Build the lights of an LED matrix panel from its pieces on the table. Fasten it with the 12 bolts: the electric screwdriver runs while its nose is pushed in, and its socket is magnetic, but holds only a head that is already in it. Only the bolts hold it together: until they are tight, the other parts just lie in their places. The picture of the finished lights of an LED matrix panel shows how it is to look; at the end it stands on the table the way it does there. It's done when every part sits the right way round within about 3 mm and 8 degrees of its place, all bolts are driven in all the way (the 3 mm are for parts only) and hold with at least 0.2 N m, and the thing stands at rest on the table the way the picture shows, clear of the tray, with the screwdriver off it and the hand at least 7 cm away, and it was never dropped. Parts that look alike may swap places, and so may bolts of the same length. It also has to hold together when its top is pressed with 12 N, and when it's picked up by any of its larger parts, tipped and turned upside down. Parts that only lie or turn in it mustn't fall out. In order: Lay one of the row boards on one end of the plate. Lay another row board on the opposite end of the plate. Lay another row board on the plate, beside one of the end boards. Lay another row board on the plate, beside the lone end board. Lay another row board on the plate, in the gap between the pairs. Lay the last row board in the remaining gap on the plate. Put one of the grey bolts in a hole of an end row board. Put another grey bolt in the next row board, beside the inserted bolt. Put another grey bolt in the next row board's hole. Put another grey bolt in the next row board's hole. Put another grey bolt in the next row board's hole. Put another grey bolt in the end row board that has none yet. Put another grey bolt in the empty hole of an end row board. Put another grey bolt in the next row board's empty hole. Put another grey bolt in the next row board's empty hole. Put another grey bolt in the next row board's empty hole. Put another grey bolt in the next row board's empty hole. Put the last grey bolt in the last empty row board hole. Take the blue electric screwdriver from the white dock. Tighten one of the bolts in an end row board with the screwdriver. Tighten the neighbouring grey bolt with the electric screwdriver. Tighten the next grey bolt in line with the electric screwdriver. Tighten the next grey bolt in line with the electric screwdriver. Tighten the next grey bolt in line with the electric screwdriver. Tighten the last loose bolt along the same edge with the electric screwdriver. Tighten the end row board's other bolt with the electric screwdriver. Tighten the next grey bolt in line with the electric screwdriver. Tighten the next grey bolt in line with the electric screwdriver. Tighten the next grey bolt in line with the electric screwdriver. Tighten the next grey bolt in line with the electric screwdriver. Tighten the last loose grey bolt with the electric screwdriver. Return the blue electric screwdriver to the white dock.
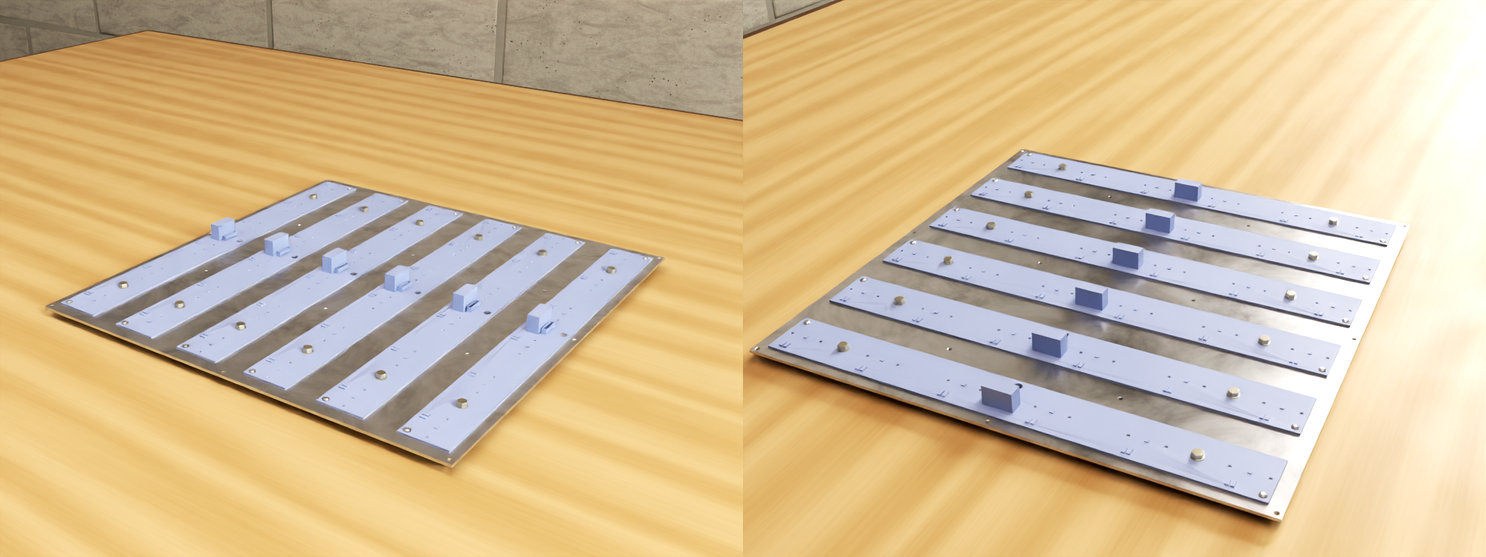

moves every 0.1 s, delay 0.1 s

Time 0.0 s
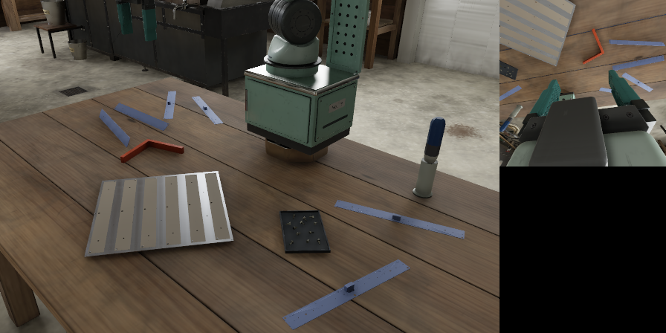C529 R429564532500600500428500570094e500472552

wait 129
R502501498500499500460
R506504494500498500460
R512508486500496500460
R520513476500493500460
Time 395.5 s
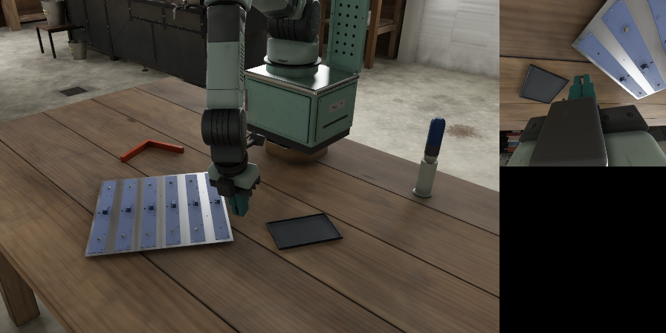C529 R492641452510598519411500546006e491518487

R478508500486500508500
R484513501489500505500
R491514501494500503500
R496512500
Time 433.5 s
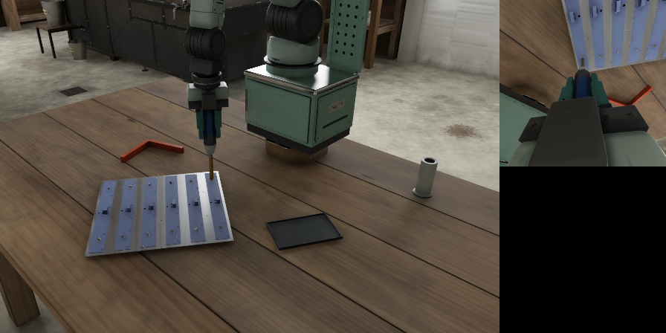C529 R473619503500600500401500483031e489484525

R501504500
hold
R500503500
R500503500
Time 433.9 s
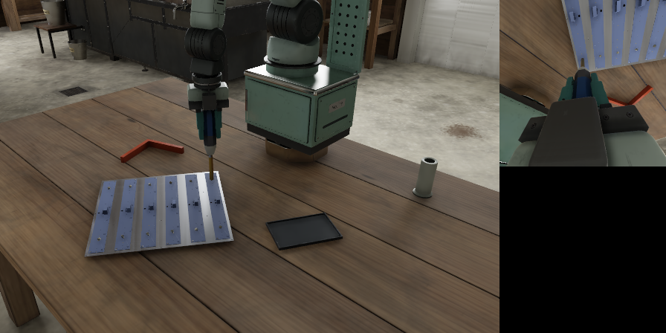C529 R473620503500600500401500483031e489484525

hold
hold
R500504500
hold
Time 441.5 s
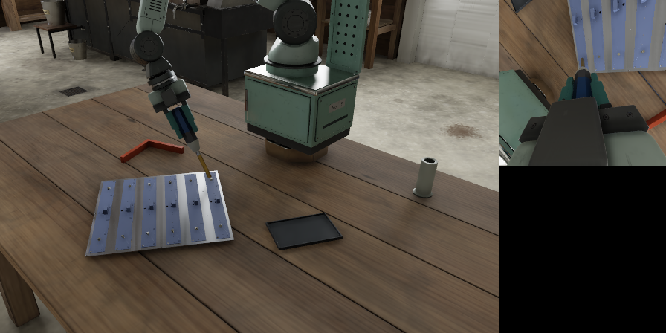C529 R459621510540590481409536480031e458500559

R495493487510498504500
R494494482513498505500
R493495480514498505500
R493496480514498505500
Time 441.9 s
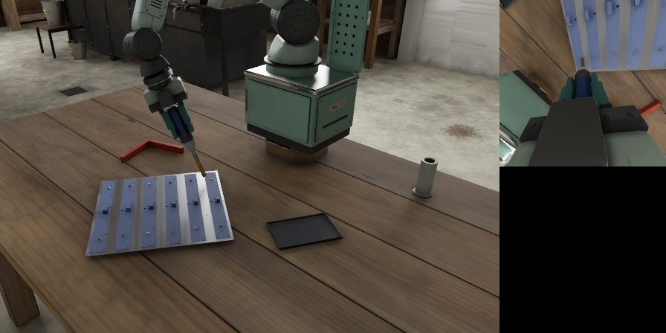C529 R456618503534594500407533484031e463496542

R494498481512498505500
R496500484510498505500
R497500489508498504500
R498500493505499502500
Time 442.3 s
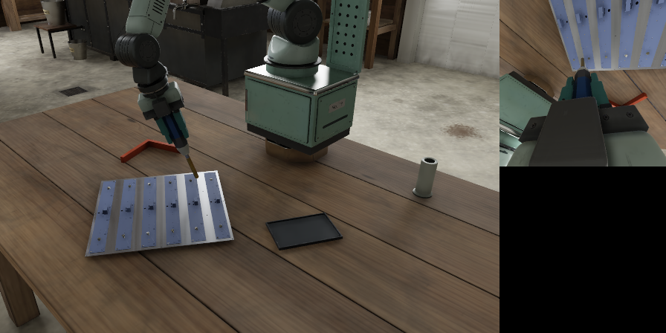C529 R454618496528595514406530486031e466498531

R499501497503499501500
hold
hold
R500499500
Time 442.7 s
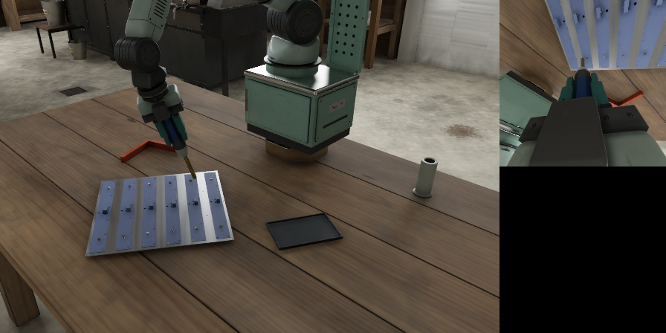C529 R454618495526595519405529486031e467499527

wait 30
R500499499
R499500497502500502500
R499500495504499503500
R499500494505499505500
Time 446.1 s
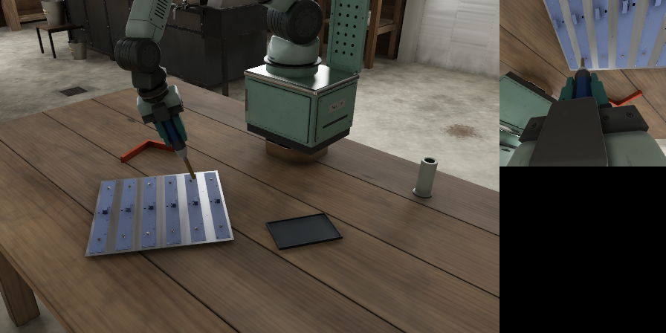C529 R454618494524595521405527486031e468500525

R498501495504499505500
R499502496503499503500
R500503499
R500502501501500501500
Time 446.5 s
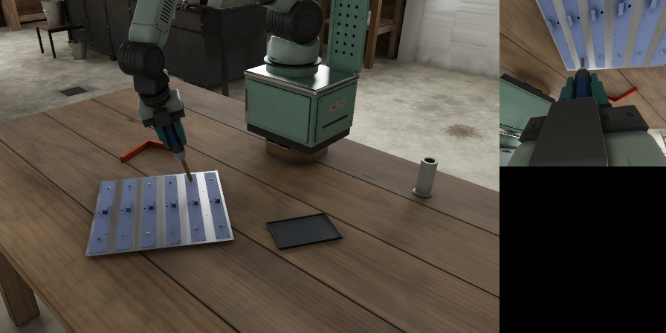C529 R453620492519595526404523486031e470500520

R500501501
R500501500
hold
R499500499
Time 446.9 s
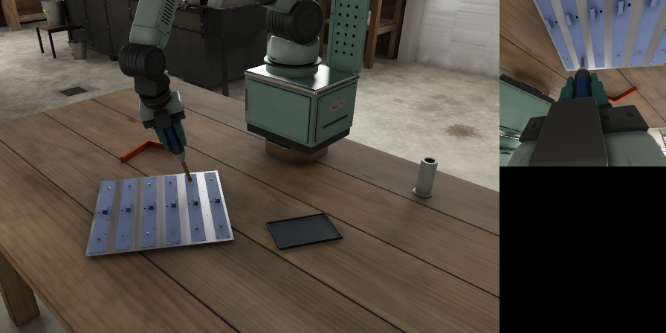C529 R453620493518595527404522486031e470501520

hold
R499499499
R500499499499500501500
R501498501497500502500
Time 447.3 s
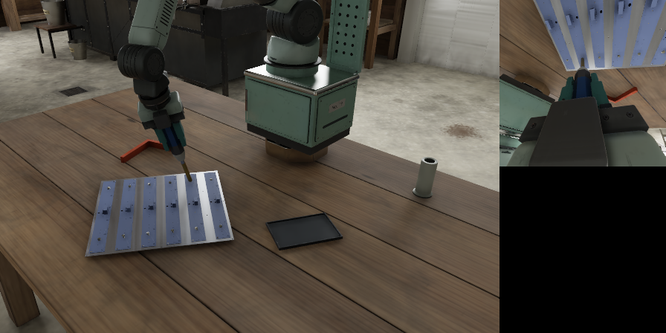C529 R453620493519594527404523486031e469501520

R502498503496500503500
R503498504495500503500
R503498505495500503500
R503498505496500503500
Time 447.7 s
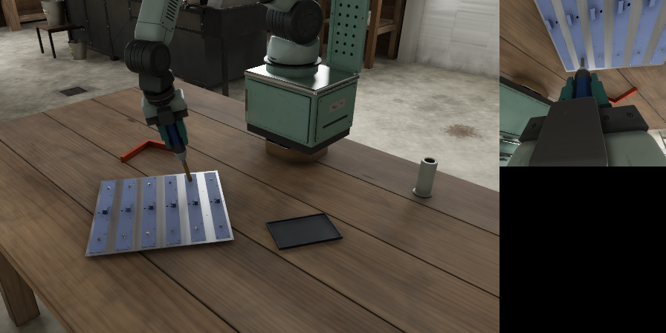C529 R454620494515596522403519485031e471498522

R502498504496500502500
R502498504496500502500
R503498504496500503500
R503498504496500503500
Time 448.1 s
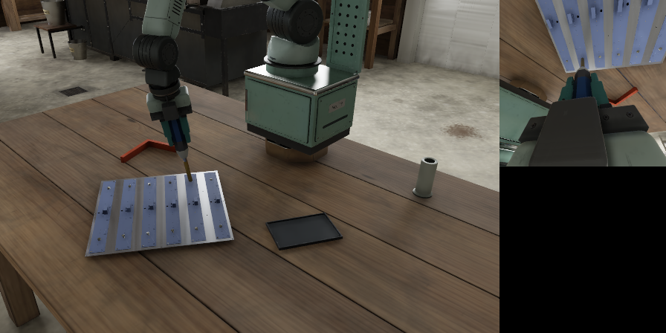C529 R455619496512598516402514484031e473495525

R503498504496500503500
R503498504496500503500
R503498504496500503500
R503499504496500502500
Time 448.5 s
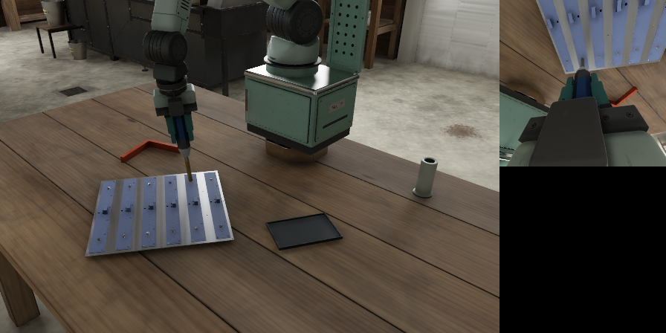C529 R457619498507599510402509484031e475491527

R502499504497500502500
R502499503497500502500
R501499502
hold
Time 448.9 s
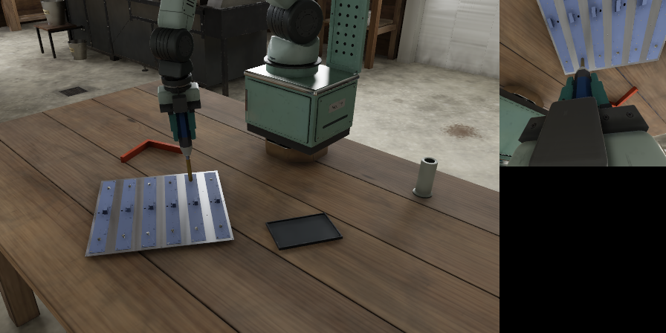C529 R458619500504600505402505483031e477489530

hold
hold
hold
hold
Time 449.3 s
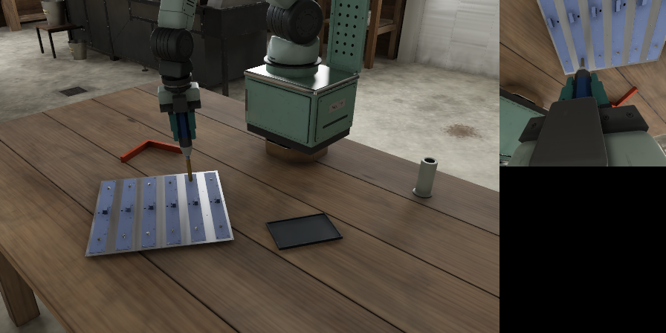C529 R458619500504600505402505483031e477489530

hold
hold
hold
hold
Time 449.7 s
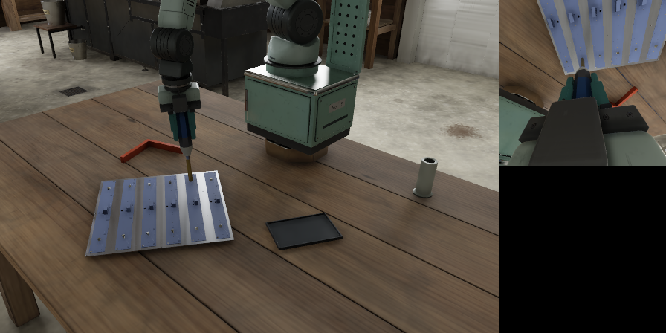C529 R458619500504600505402505483031e477489530

hold
hold
hold
R501499501499500501500
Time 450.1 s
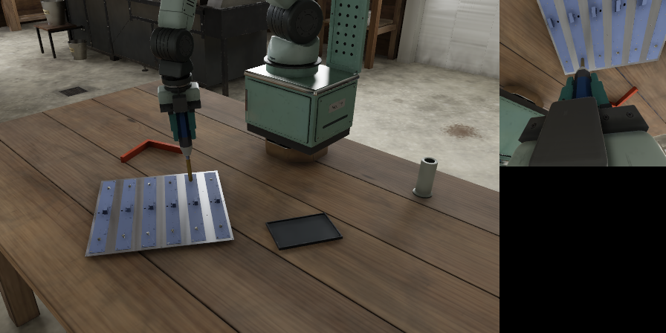C529 R458619500504600505402505483031e477489530

R501500501
R500501501499500501500
R500502501499500501500
R501503502498500501500
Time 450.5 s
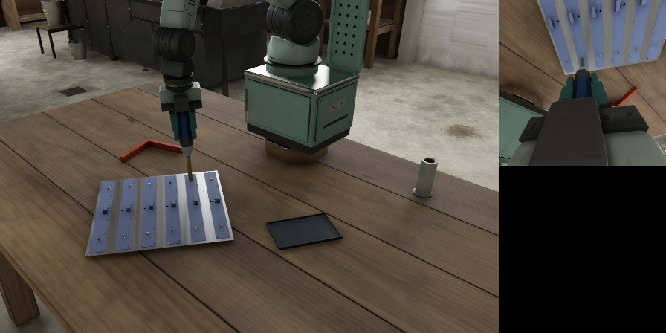C529 R458619500503600504401504483031e478488530

R501503502498500501500
R501503502498500501500
R501504501498500501500
R501504501
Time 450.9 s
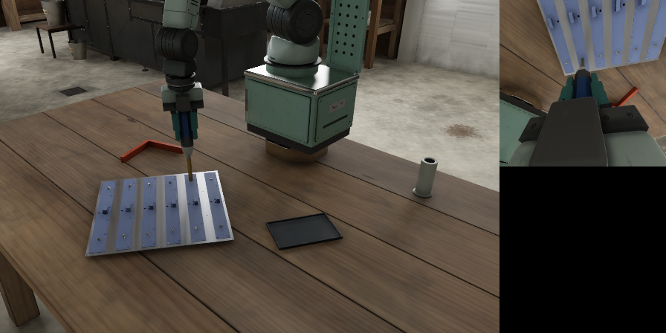C529 R459619501502600501401502483031e478488531

R501503501499500501500
R501503501498500501500
R501503502498500501500
R501503501
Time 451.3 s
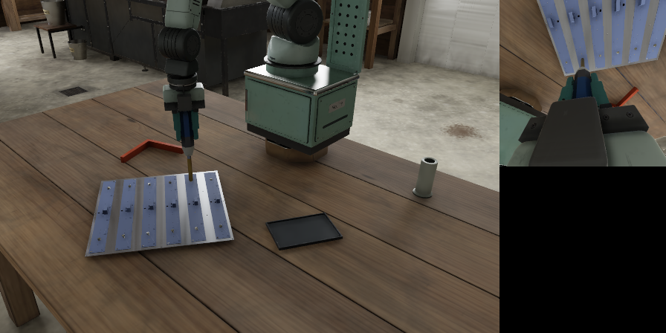C529 R459620501501600500401501483031e478487531

hold
hold
hold
hold
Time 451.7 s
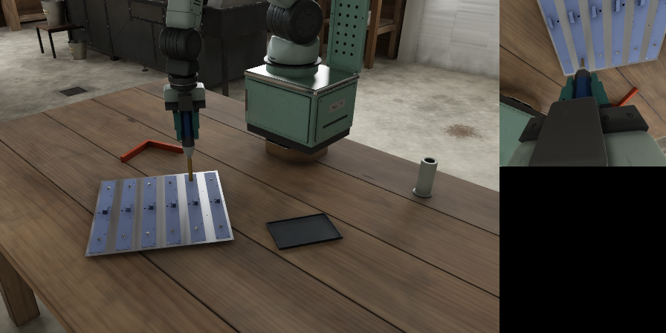C529 R459620502500600499401500483031e479487531

R500504500
hold
hold
hold
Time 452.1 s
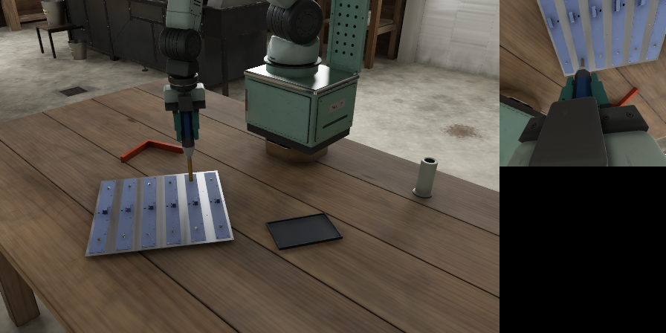C529 R459620502500600499401500483031e479487531

R500504500
hold
hold
hold
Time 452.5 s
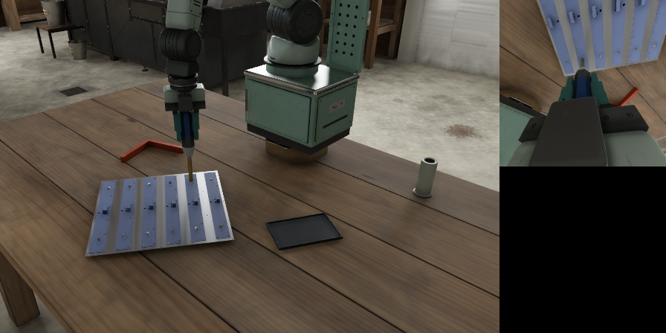C529 R459620502500600499401500483031e478487531

hold
hold
hold
R500504500
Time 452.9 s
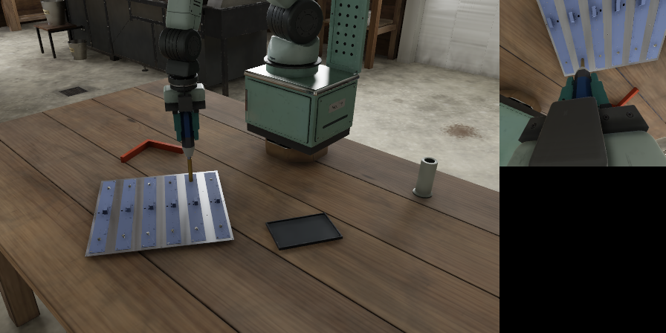C529 R459620502500600499401500483031e478488531

hold
hold
hold
hold
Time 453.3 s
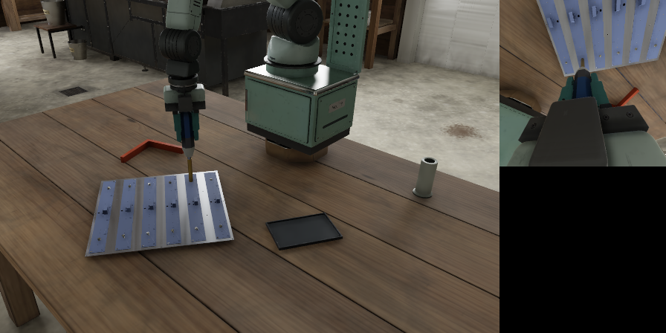C529 R459620502500600499401500483031e478488531

hold
hold
hold
hold
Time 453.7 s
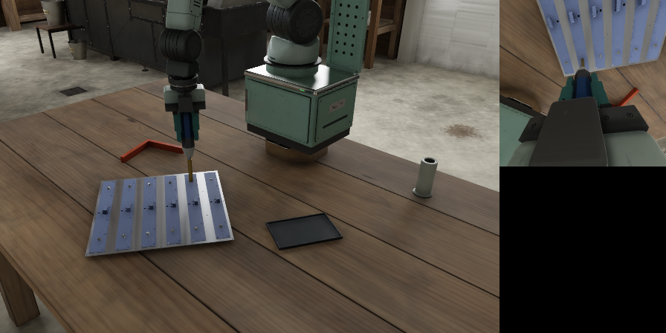C529 R459620502501600499401500483031e478488531

hold
hold
hold
hold
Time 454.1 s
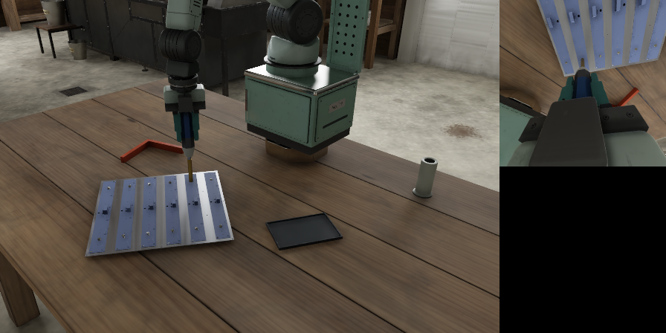C529 R459620502500600499401500483031e478488531

R500501500
R498497500500500498500
R494497501500500494500
R490501502499500491500
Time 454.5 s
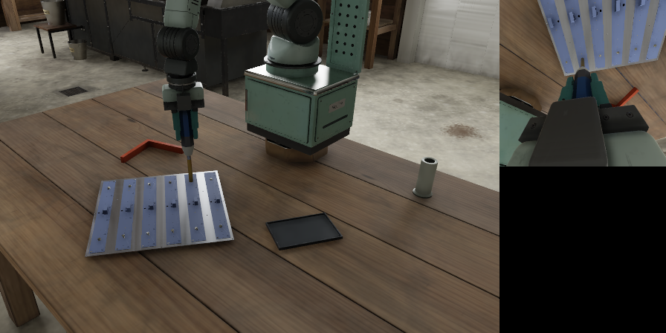C529 R458619502503600500402503483031e478487532

R486501502499501488500
R483502502499501486500
R481503502499500485500
R481503502499500486500
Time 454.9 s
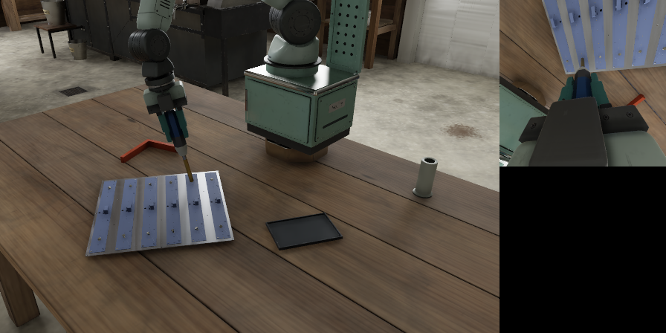C529 R452620502524597497404523483031e465495542

R482504501499500486500
R485504501499500488500
R489503500499500492500
R494500499499500496500
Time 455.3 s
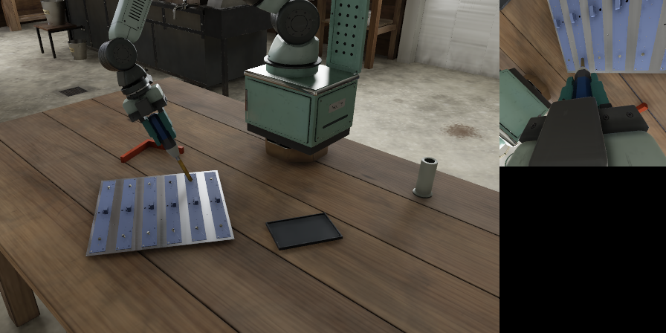C529 R445622503544590497411543482031e453508548

R497497499
R497492500500501501500
R497490497503500503500
R498491492506499506500
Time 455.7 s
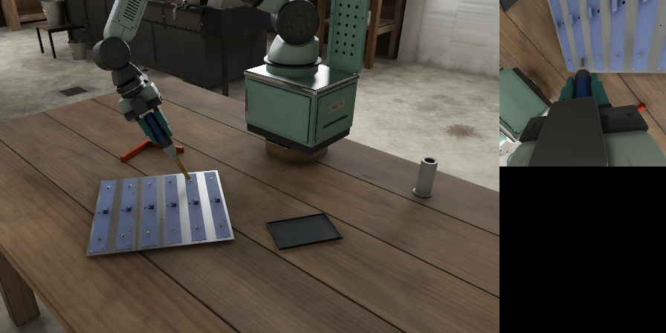C529 R444620502543590498411542483031e454507547

R499493487509499508500
R500495484511498510500
R499497484511497510500
R499497483511498509500
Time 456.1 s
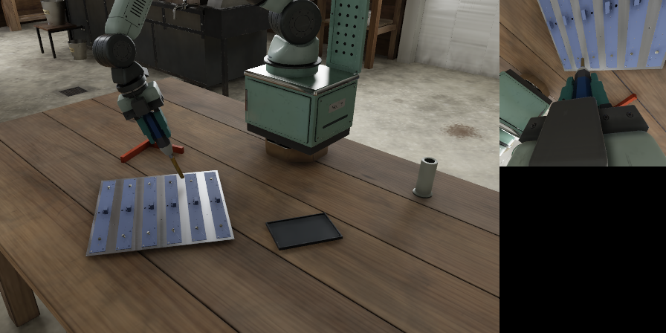C529 R443618496530595513406531486031e460504534

R500498486509498508500
R500499489507498507500
R499500492505498505500
R500502495503499502500
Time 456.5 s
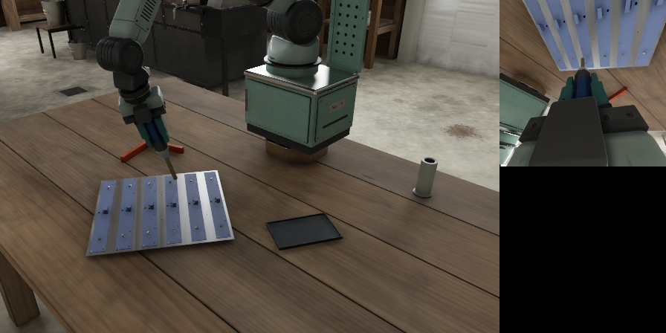C529 R443617491520595524404524486031e464504525

R501502498502500501500
hold
hold
hold
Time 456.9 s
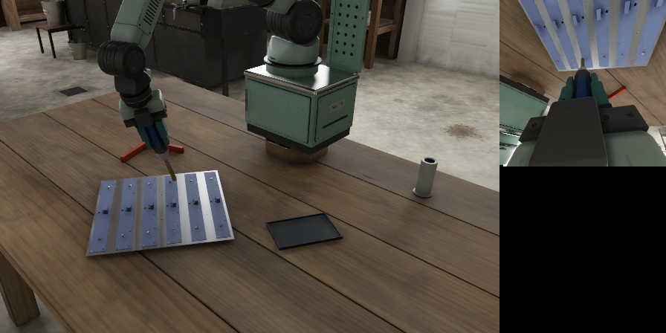C529 R443618490518595526403522487031e465505522

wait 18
R496499500
R491500499
R491501500
R495502501
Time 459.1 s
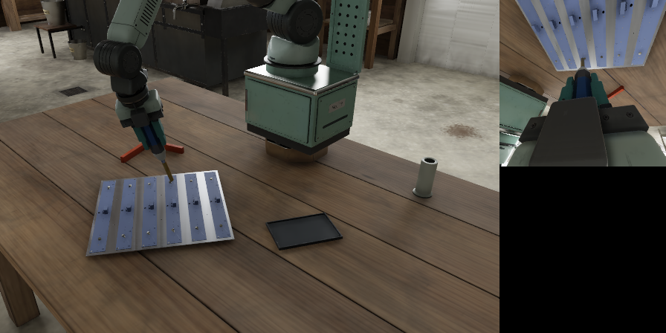C529 R441619490519595526404523487031e464506522

R498503501
R499502501
R499501500
hold
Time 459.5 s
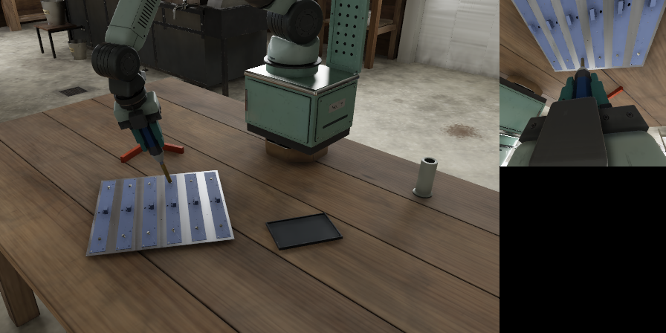C529 R440620491519595526403523487031e463507522

R500500499
R500500499
hold
R499501499
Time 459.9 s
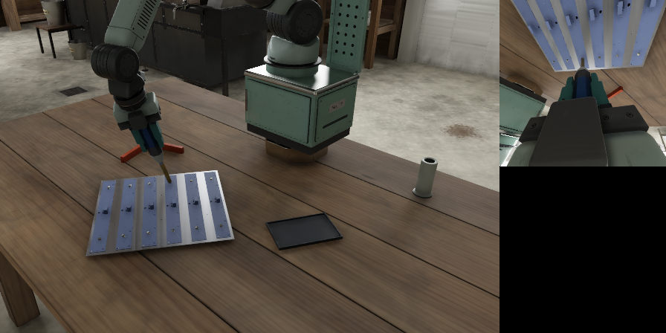C529 R440620490519595527404523487031e463507522

R500500500498500501500
R502499502496500502500
R503498504495500503500
R504498504495500503500
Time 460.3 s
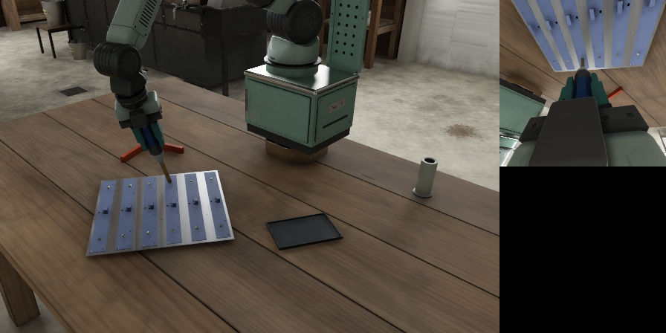C529 R440620491517595524403521486031e463506523

R504499504496500503500
R503499504496500502500
R503499505496500502500
R504499505496500502500
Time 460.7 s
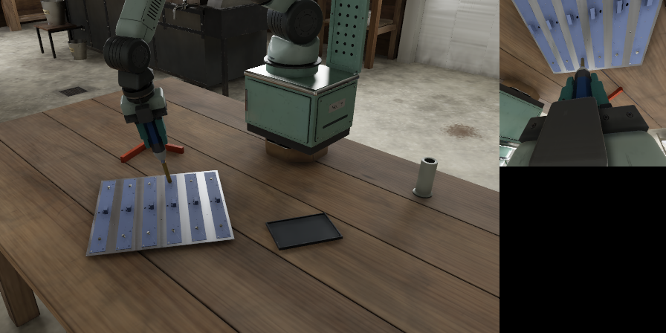C529 R442619493513597518402516485031e465501526

R504499505496500503500
R504499505496500502500
R504499505496500502500
R504500505496500502500
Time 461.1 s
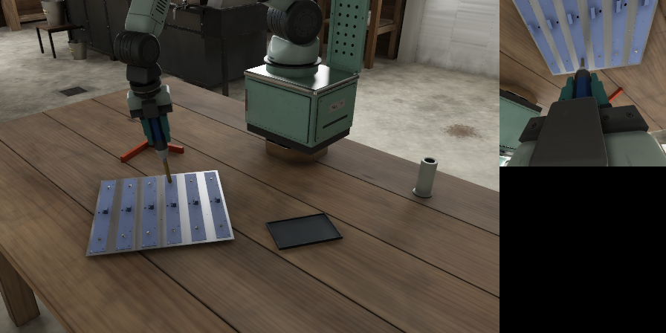C529 R443618495509599512402510484031e468497529

R504500505496500502500
R503500505497500501500
R502500504498500501500
R502500503498500501500
